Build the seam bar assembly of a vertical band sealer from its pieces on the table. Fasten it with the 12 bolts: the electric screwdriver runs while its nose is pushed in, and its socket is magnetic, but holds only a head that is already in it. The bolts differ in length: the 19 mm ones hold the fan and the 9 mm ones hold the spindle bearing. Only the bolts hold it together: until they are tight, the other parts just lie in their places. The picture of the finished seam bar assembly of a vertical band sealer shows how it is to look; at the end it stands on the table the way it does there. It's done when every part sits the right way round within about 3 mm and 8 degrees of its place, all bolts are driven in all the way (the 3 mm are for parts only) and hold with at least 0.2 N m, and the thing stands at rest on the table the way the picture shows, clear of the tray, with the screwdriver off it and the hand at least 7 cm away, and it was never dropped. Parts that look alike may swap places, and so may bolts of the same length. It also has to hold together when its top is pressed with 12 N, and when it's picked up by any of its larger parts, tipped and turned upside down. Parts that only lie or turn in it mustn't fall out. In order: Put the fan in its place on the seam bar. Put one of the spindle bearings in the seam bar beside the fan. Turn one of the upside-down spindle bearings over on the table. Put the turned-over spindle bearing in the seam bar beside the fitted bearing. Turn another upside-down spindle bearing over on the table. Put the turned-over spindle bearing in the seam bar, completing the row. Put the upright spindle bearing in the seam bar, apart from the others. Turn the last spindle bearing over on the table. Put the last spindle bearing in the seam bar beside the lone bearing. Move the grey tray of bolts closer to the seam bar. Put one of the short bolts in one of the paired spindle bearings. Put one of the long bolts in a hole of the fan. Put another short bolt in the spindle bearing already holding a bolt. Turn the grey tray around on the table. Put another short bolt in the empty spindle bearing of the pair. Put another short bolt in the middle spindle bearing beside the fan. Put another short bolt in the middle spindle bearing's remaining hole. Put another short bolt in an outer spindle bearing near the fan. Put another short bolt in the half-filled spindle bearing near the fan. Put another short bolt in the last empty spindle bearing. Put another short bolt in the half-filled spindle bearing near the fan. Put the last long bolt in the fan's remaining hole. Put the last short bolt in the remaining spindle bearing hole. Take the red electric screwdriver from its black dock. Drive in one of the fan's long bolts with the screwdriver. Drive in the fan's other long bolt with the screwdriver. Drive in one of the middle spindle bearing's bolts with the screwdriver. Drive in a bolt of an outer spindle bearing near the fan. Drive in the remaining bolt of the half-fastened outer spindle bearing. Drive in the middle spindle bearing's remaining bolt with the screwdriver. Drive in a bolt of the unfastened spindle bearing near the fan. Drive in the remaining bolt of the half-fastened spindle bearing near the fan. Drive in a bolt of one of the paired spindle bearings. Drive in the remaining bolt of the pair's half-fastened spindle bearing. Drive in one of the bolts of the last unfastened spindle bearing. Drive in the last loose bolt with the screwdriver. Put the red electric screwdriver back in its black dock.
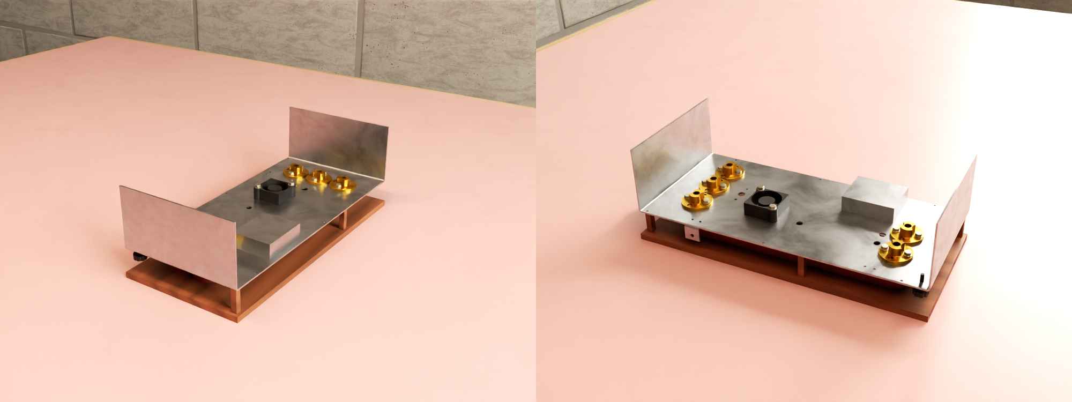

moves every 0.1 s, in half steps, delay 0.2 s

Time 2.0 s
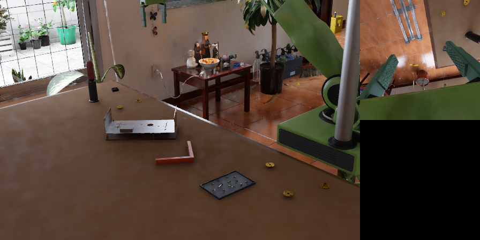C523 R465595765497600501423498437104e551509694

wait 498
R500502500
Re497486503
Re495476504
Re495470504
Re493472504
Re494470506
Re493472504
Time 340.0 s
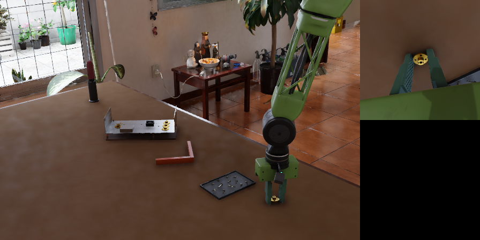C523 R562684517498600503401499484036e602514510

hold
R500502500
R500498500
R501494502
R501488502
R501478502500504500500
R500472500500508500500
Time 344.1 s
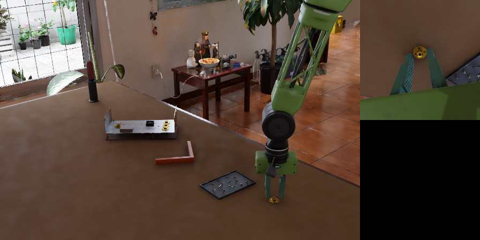C523 R562681518499600503400499507023e604512511

R500512500
hold
hold
R500500500500500500478
hold
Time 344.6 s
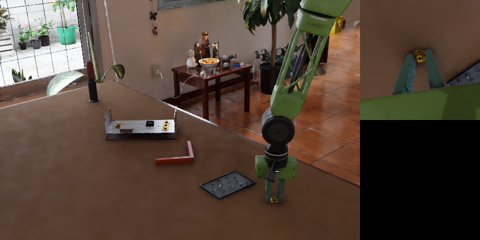C523 R562684518499600503400499507022e602514511

hold
hold
hold
hold
hold
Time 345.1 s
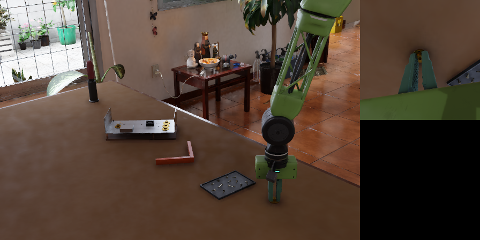C523 R562684518499600503400499507009e602514511

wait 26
R500498500
R502494499
R502490499
R500484500
R498476501
R501468502
R502464499
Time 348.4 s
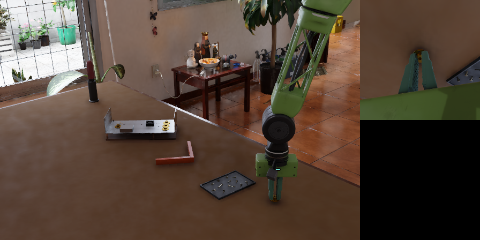C523 R562681518499600503400499507009e604511511

R500466500
R500474500
R500484500
hold
R500496500
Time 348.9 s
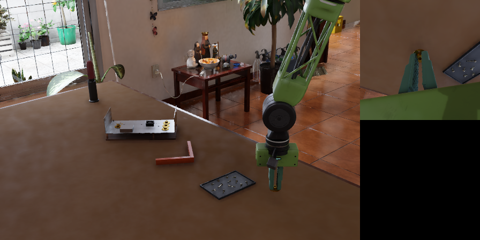C523 R562673518499600503400499507009e609506510

hold
hold
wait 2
B501499500
B506496499
B515491497
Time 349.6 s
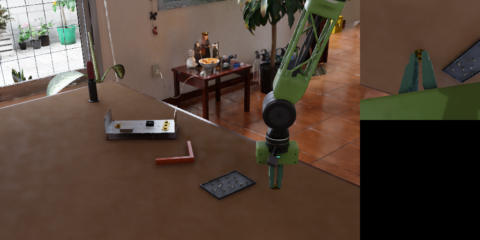C523 R562672518499600503400499507009e609506510

R498502501 B525485494
B534479492
B542474491
B549471490
B554469488
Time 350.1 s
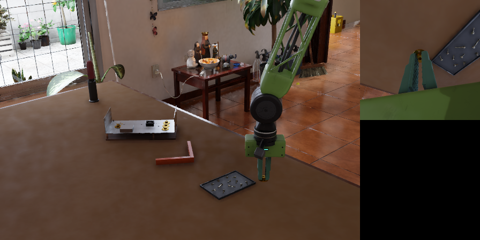C523 R553672535499600503400499509009e599506526

B557467487
B558467487
B558468488
B555470489
B551473490
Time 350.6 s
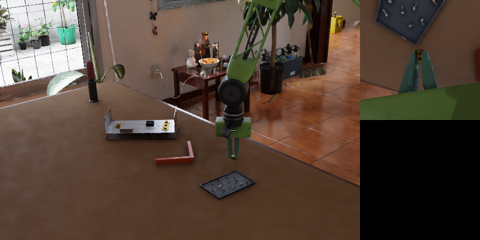C523 R533672570499600503401499513009e579506560

B545478490
B537482492
B527486494
B517491497
hold
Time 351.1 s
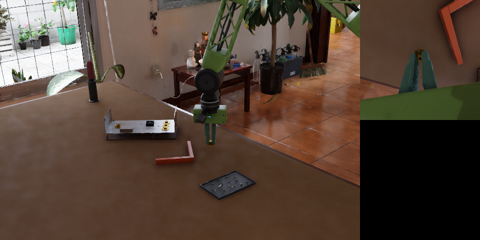C523 R519672596499600503401499517009e565506584

hold
hold
hold
hold
hold
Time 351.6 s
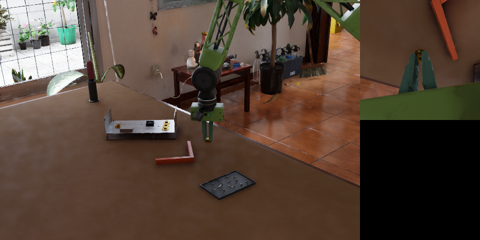C523 R518672597499600503401499517009e564506585

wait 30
R500498500
R500496500
R501492502
R497488503
R486484509
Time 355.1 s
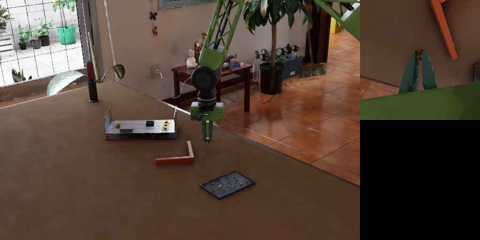C523 R518671598499600503401499517009e564505585

R474482515
R458480527500498500500
R445480536500496500500
R430484543
R421486546500496500500
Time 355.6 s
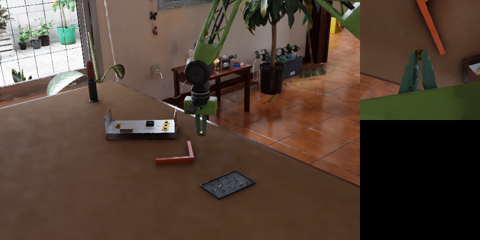C523 R509666603499600503401499515009e565505587

R416488550
R416490552501496502500
R415492554501496502500
R415492554
R413496555501496502500
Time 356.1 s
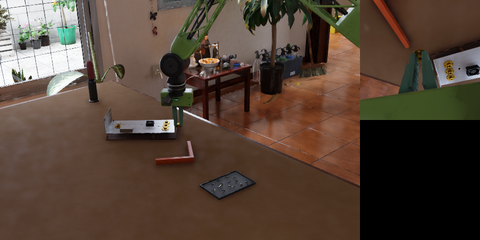C523 R488663617499600503401499512009e559514593

R415498554
R416500556500496500500
R414504557500496500500
R413508555501496502500
R414510551501496502500
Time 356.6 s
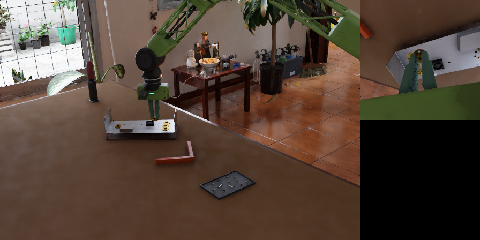C523 R465662632500600502400500509009e550530601

R414512551
R416516552503496501500
R422518550
R427518546501496502500
R440522540
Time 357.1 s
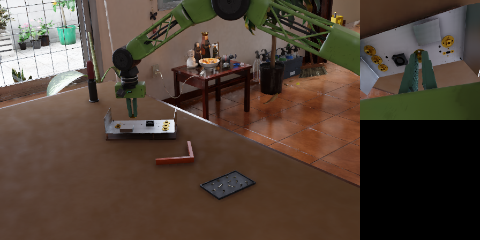C523 R443666645499600503400499505009e540555608

R453524531
R470520519
R484516510
R492510503
R498508501
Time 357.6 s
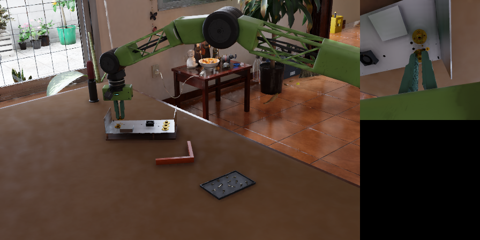C523 R432671653499600503400499504009e534574612

hold
hold
hold
hold
hold
hold
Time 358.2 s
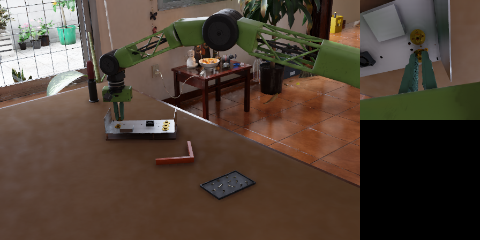C523 R432672653499600503400499504009e534575612

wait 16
R498502501
R498506501
R497510499
R496512499500498500500
R496512499
R498510501
R500506500
